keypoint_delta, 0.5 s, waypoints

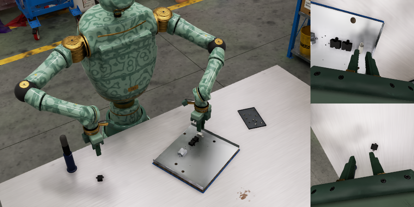R -329 1241 1180, 0 100 1, 50 1 -87, 36. L 151 1318 1375, -1 100 -3, 63 3 78, 17. Base. Camera 1380, -4 64 77, 100 5 0

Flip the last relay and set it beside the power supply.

R500500500 L588419628504500507504502507 B500500500
